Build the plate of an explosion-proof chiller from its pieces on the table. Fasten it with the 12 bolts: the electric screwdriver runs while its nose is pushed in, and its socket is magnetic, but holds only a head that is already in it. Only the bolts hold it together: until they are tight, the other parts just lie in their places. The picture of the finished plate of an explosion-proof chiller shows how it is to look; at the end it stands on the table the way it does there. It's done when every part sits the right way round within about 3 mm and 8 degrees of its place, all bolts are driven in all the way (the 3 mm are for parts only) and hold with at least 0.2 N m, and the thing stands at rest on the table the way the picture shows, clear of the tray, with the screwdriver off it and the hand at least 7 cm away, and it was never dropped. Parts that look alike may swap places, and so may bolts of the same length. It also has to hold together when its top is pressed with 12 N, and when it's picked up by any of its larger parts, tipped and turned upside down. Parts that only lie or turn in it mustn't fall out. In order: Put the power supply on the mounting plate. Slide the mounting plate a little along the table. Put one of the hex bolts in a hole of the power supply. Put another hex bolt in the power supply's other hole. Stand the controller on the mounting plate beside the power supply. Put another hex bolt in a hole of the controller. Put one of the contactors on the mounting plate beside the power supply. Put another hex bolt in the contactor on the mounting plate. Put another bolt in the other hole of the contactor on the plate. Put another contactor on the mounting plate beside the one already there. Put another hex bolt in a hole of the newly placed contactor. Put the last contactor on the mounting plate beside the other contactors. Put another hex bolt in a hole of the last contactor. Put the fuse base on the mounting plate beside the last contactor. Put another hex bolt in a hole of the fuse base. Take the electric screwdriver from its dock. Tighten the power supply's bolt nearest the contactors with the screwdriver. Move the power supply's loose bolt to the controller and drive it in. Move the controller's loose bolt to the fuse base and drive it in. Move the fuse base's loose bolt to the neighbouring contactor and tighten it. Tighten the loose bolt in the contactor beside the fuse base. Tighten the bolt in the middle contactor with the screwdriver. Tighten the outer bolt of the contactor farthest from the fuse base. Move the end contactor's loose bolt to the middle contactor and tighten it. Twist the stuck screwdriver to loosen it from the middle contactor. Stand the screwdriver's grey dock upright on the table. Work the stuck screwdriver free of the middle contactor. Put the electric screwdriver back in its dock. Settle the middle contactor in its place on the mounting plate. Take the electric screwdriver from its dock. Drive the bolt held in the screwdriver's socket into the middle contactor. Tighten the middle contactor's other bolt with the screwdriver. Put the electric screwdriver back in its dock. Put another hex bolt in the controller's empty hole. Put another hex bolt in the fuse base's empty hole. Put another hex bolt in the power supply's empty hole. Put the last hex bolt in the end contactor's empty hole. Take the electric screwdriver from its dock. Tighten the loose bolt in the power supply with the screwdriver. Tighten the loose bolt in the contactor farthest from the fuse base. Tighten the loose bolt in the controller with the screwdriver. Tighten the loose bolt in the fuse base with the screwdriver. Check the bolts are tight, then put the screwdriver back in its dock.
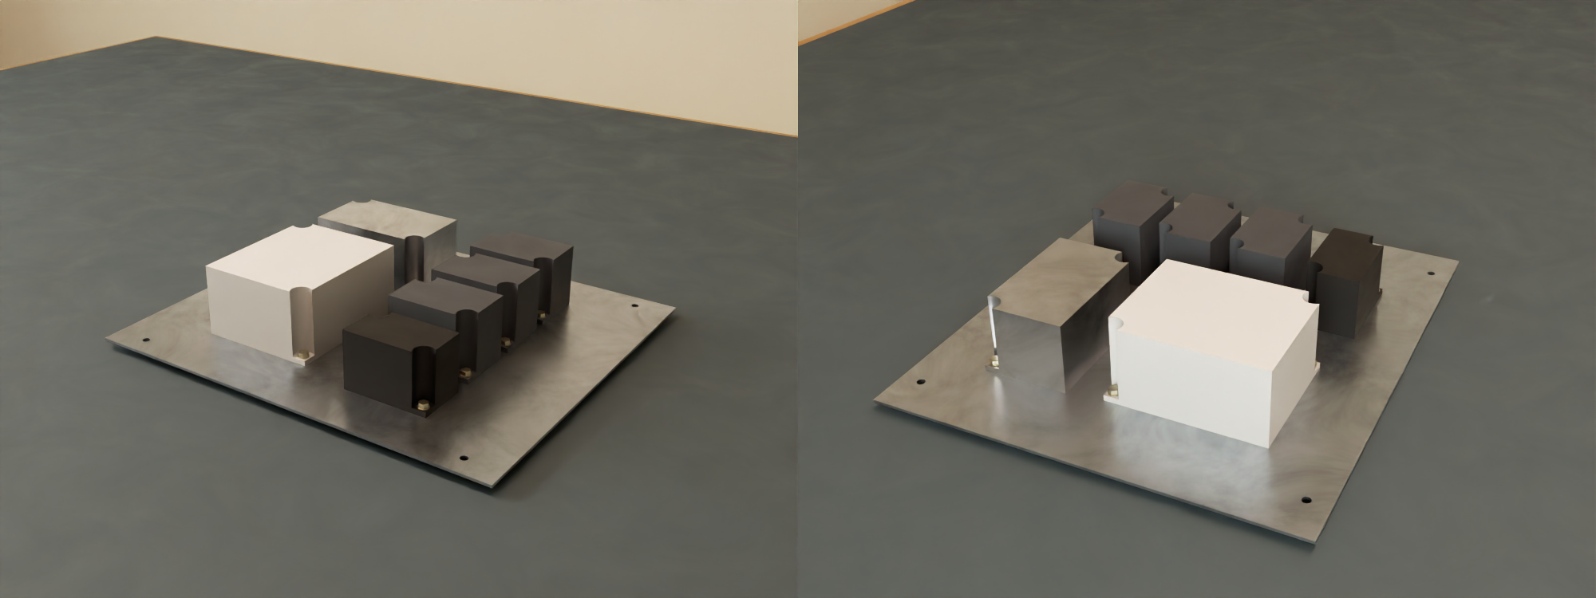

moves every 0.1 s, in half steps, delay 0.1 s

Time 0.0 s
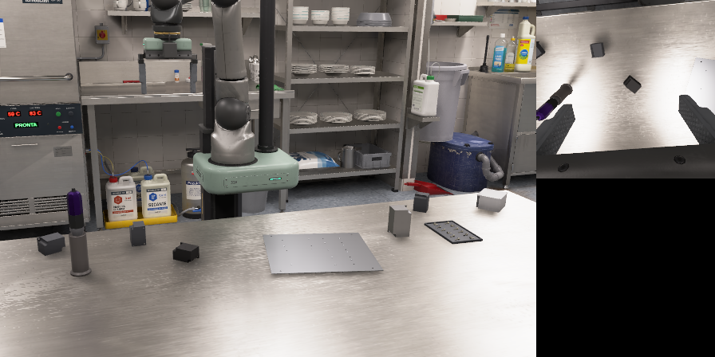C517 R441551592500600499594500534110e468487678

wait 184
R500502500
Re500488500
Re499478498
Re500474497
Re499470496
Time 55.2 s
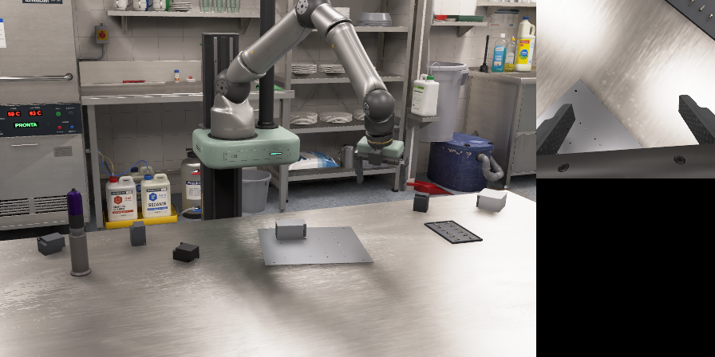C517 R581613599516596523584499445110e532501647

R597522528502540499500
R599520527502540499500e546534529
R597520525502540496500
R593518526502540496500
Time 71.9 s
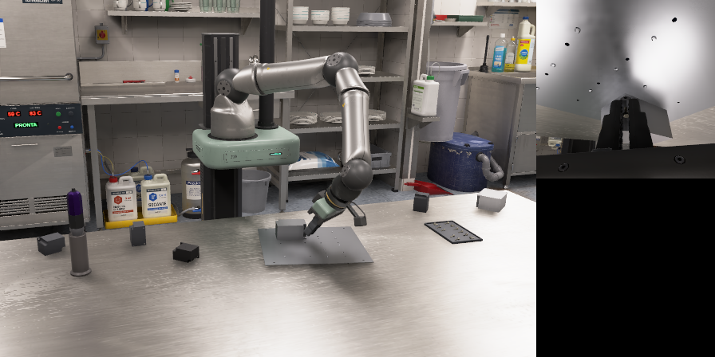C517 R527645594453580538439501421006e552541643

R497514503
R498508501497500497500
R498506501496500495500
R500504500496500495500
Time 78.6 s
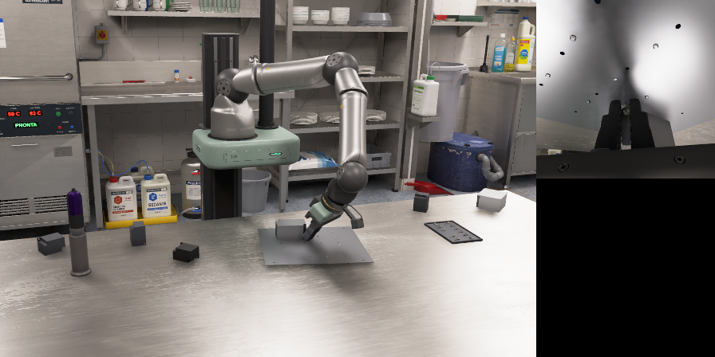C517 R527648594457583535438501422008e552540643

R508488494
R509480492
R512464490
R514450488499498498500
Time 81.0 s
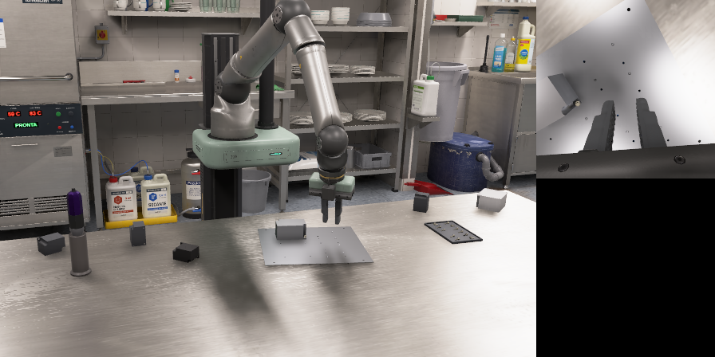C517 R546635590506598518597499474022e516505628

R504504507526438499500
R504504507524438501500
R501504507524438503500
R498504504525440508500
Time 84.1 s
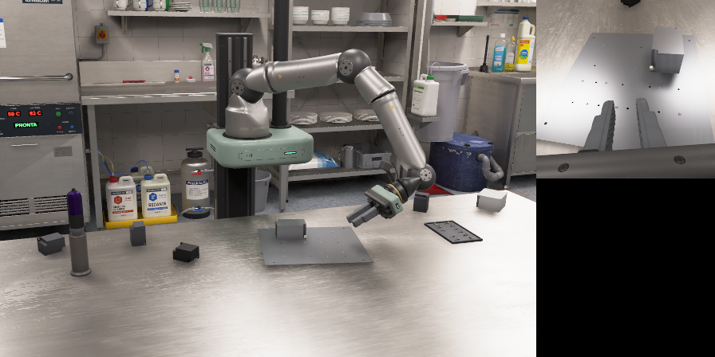C517 R560637597417549474468497595022e561538644

B500560500
B500563500
B500565500
B500565500
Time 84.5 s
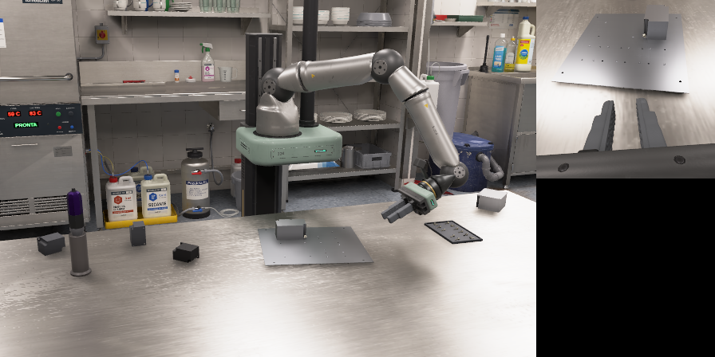C517 R586637605417549474468497595022e586538652

B500563500
B500558500
B500553500
B500546500
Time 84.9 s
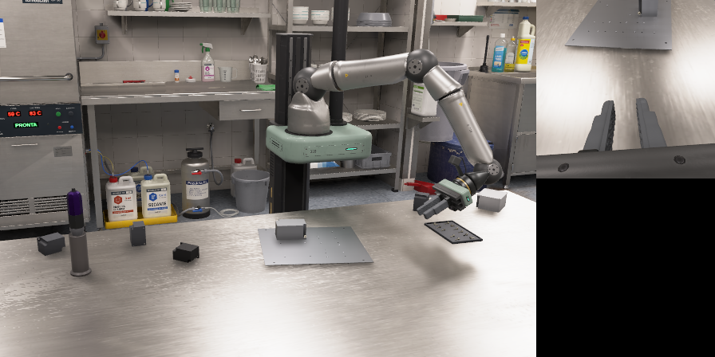C517 R613637614417549474468497595022e613539661

B500538500
B500528500
B500517500
B500507500
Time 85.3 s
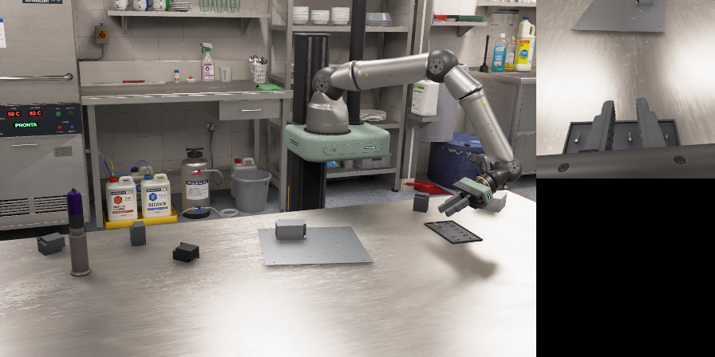C517 R627637618417549474468497595022e630539666

hold
hold
hold
hold
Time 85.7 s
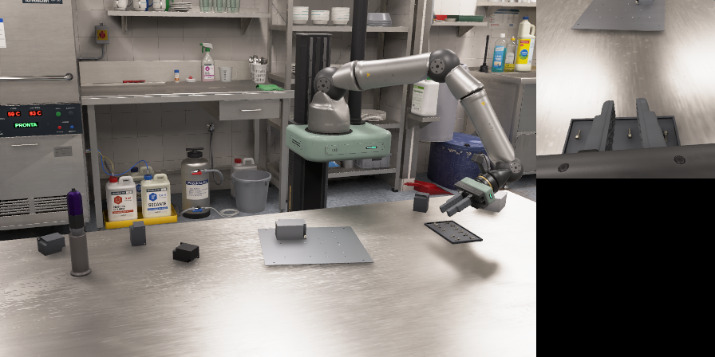C517 R628637618417549474468497595022e631539667

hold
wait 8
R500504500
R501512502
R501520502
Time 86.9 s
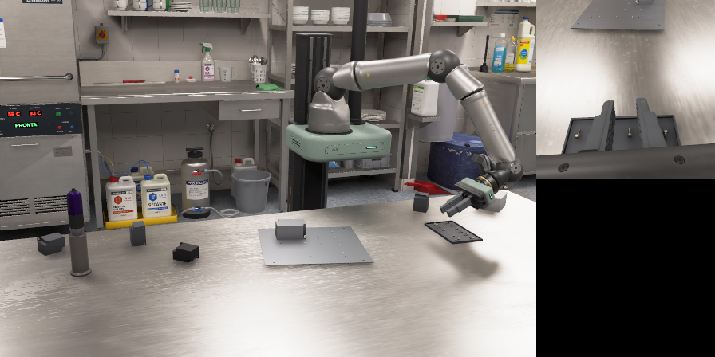C517 R628638619417549474468497595022e631539667

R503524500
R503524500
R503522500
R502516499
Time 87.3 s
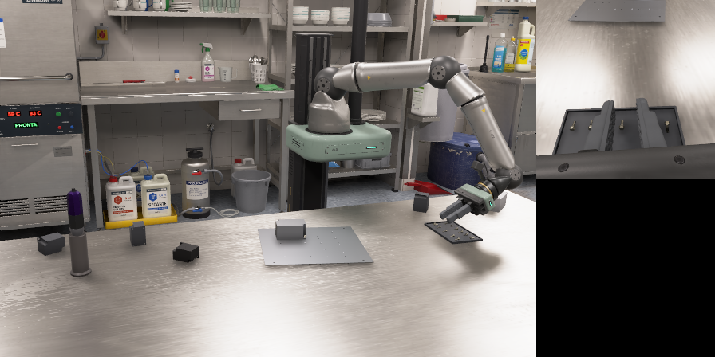C517 R629643619417549474468497595022e632543666

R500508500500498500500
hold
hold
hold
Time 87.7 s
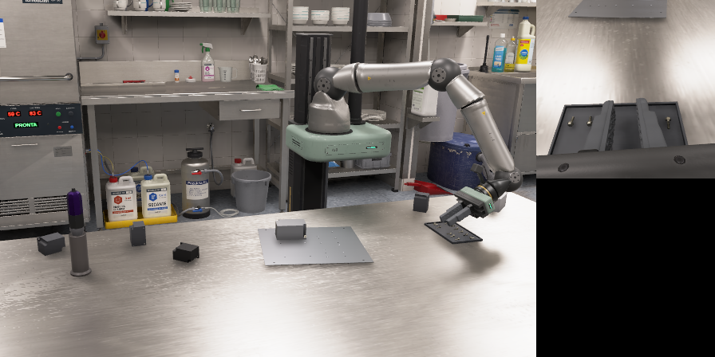C517 R629645619417549473468497595022e633545666

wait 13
R498500501
R498500507
R498500513
R496500517500498500500
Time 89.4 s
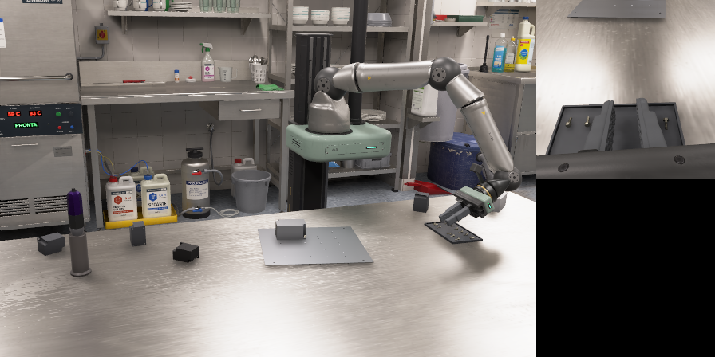C517 R628645620417549473468497595022e633545667

R494500518500496500500
R493500516
R494500515500498500500
R498500510
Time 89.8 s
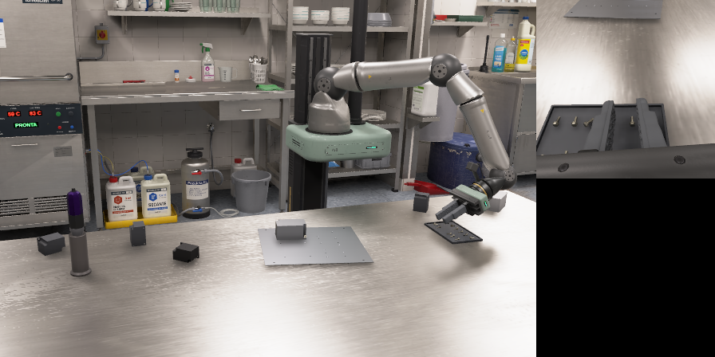C517 R627645623417549471466497594022e633542668

hold
hold
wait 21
R500500500500500500488
R500502500
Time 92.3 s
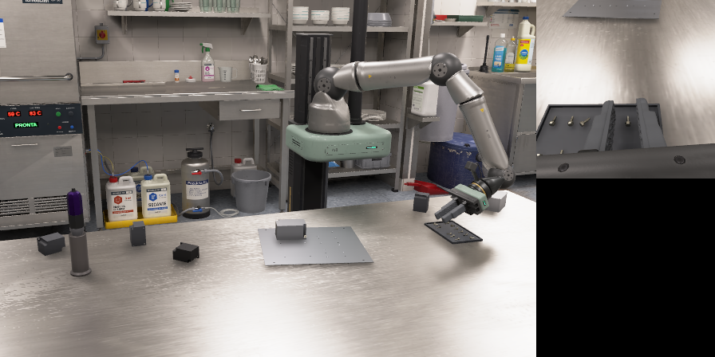C517 R627645624418549471465498594022e634541669

R500506500
R498512501
R498516501
R500516500
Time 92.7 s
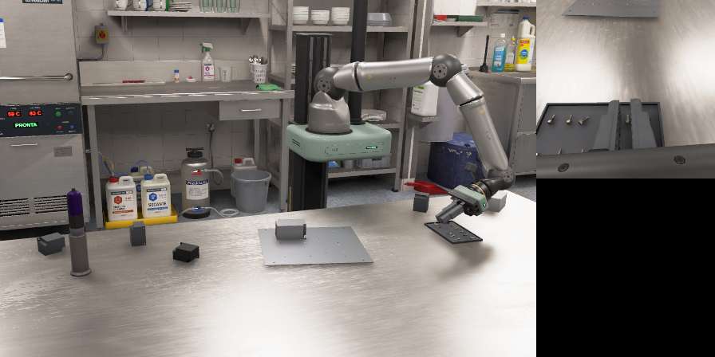C517 R627646625418549471465497594010e634543669

R500516500
R498514501
R500510500
hold
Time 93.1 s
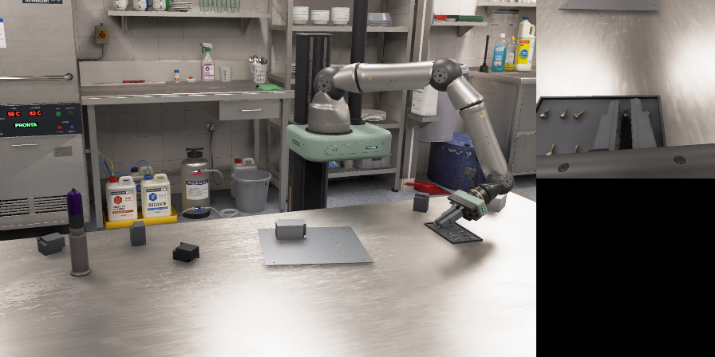C517 R626649625418549471465497594010e634545669

R500504500
hold
hold
R500504500500500500490
hold
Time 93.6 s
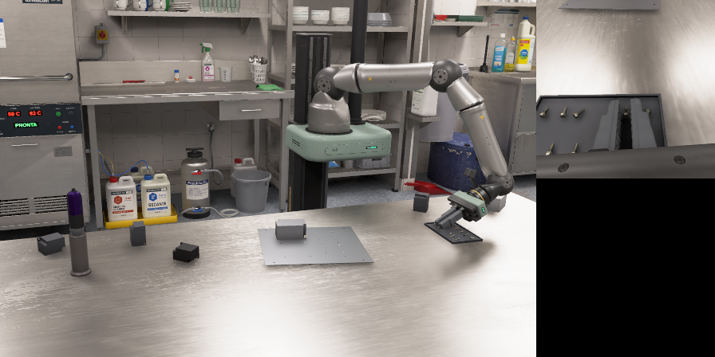C517 R627650624417548471465498594010e634546669

hold
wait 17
R498498501
R497490500500500497500
R486478499502502493500
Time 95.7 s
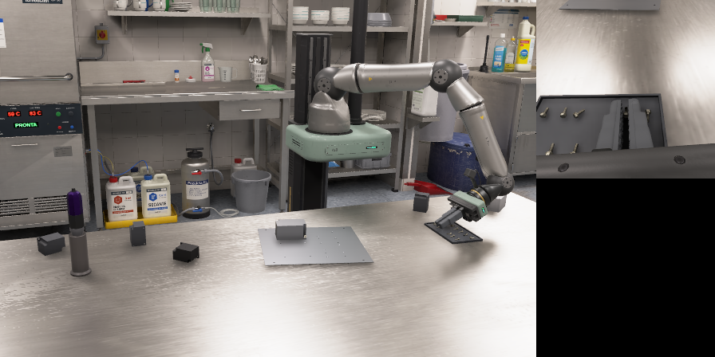C517 R627650625417548471465498594006e634546669

R470468499505508488500
R448468500507514481500
R426470499508518472500
R415474498508520467500
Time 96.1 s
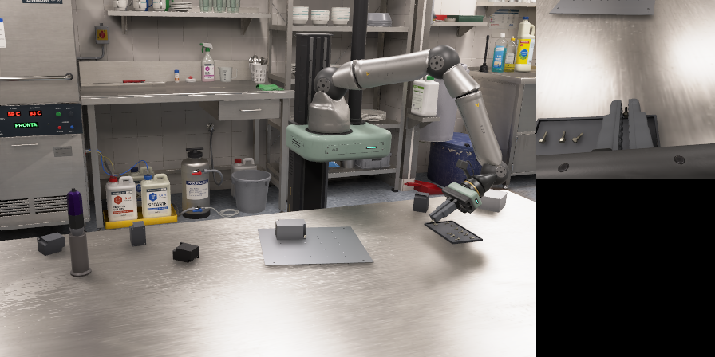C517 R620644624421557477470498595006e629533665

R411476497507522465500
R410476495507524465500
R408474494506524464500
R407472492503522463500
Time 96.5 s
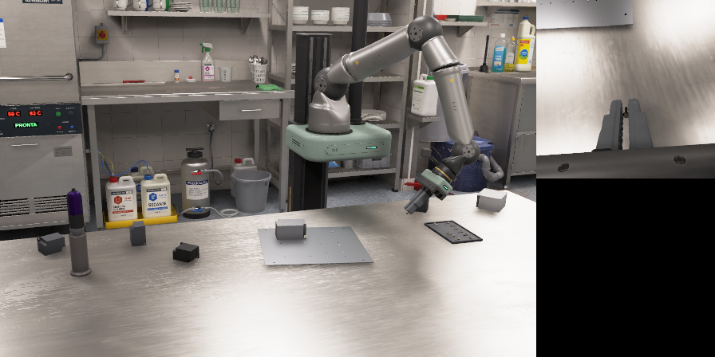C517 R598637624439579494488498599006e604508656

R406472491502522465500
R406474491500522463500
R407476492499522462500
R411480494497524463500
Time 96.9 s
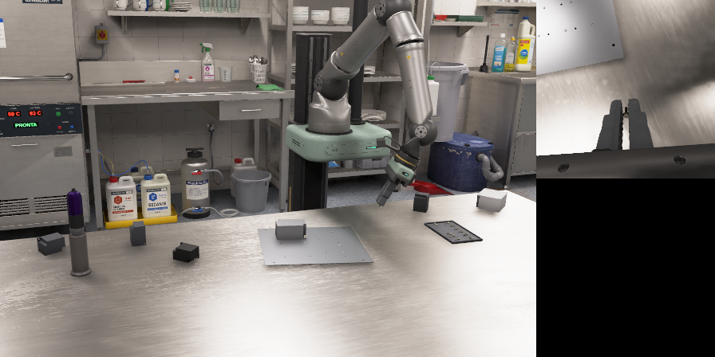C517 R577631621464593503504499600006e578494655

R410484492496524464500
R409492491493522464500
R404500489492522462500
R405508486489524462500e361504512
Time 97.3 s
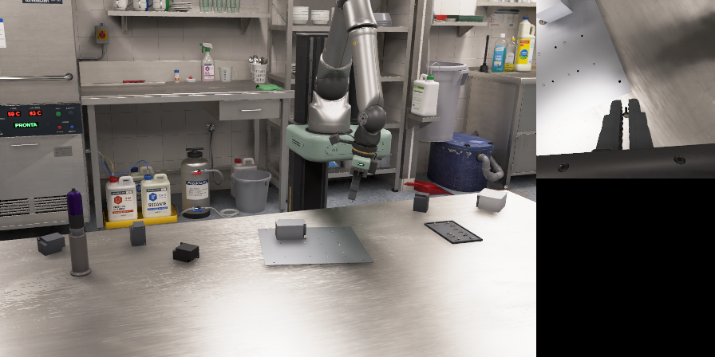C517 R560628620488599503520499598006e556489656

R408512484487524463500e364514518
R408512484486524465500e353524527
R402512483485524463500e346534541
R403512485483522465500
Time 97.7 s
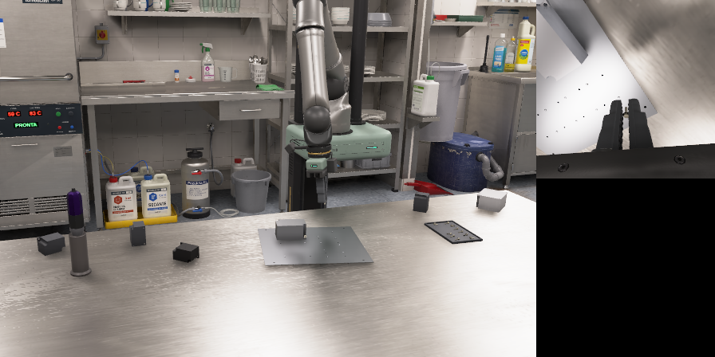C517 R539629616516599494537500593006e525492660

R403512485482522466500e343558572
R406512482480522467500
R414512481480522470500
R429518481482520476500
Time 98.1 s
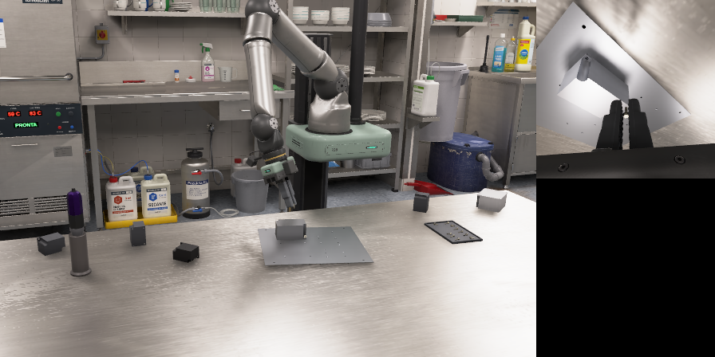C517 R518632613538589476553500585006e492504675

R452522483486514483500
R476522487491508489500
R494518492
R502512496
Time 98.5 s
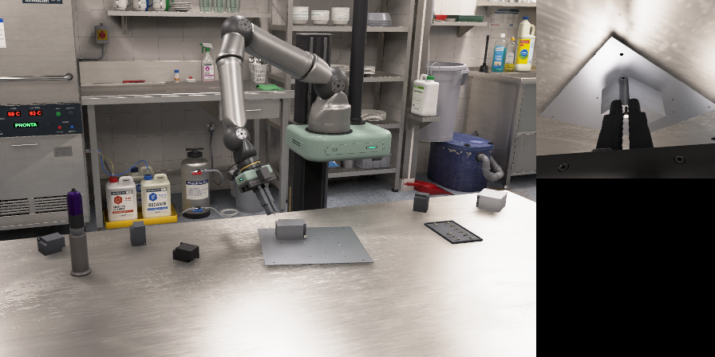C517 R506636609546580462562501578006e476518686

hold
hold
hold
hold
hold
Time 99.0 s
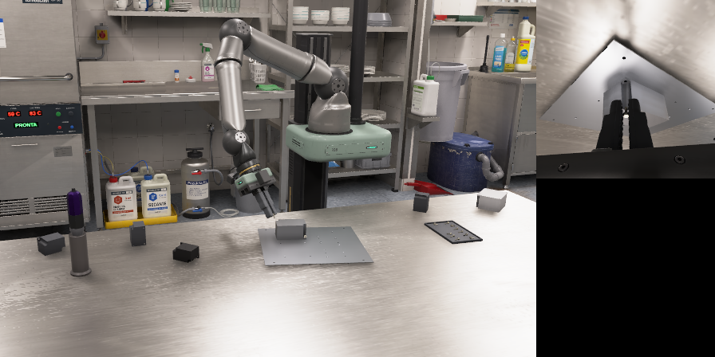C517 R507637608547580462562501578006e475520685

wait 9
R500502500
R500506500
R503512500
R504522499
R505532496
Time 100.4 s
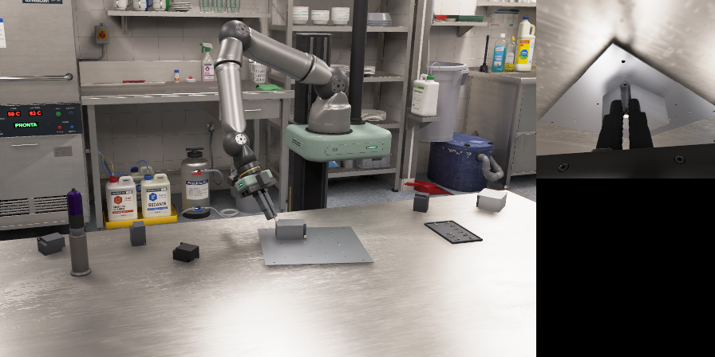C517 R507639608547580462562501578006e475521685

R505534496
R505530496
R503522497
R502514499
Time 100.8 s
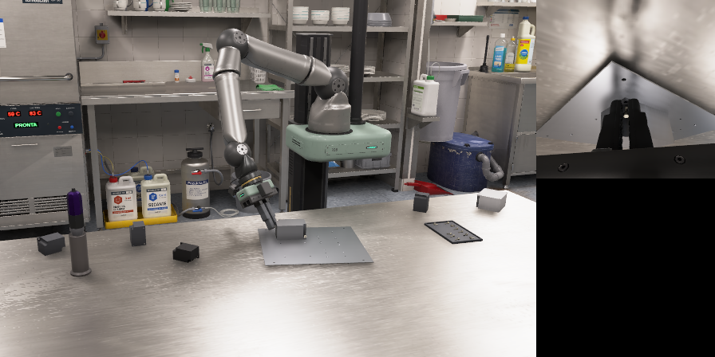C517 R508646608547580462562501578006e473527683

R502508499503500503500
R502506499502500506500
R500504500504500507500
R500504500505500506500
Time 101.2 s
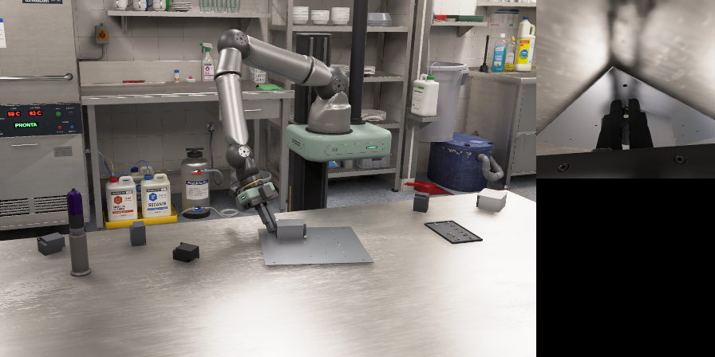C517 R508648607544582463562502578006e474527680

hold
hold
hold
hold
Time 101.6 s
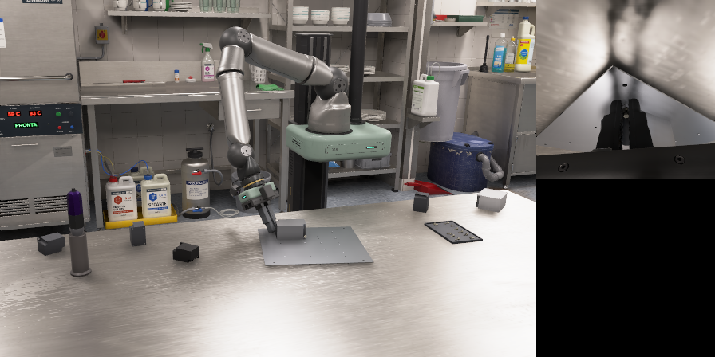C517 R508648607543583465562501578006e476525678

hold
hold
hold
hold
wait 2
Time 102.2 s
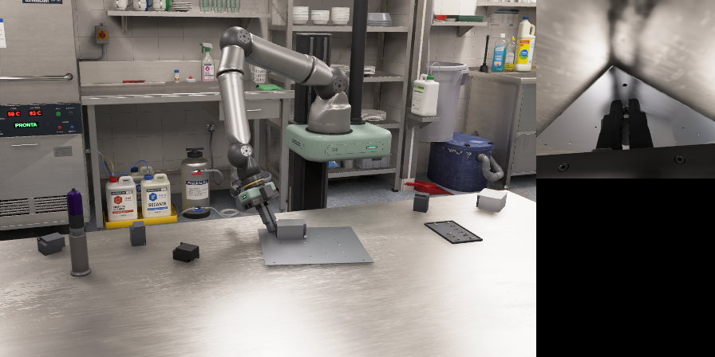C517 R508648607543583465562501578006e476525678

hold
hold
hold
hold
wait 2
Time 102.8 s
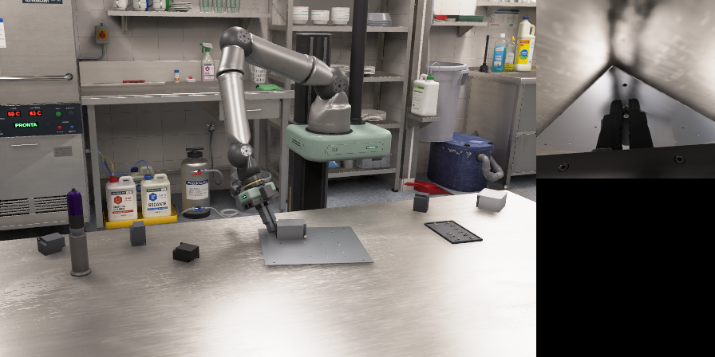C517 R508648607543583465562501578006e476525678

hold
hold
hold
hold
